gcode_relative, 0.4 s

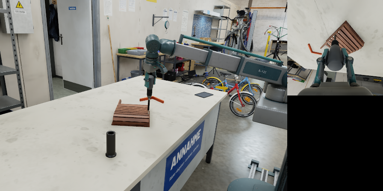R 656 436 250, 17 -26 -95, 24 95 -22, 36. Base. Camera 84 1383 540, 51 -80 -31, -83 -55 4

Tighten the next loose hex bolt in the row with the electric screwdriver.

G91 G1 X0.3 Y-0.1 Z-4.1 A0.4 B1.6 C3.1 S26.7
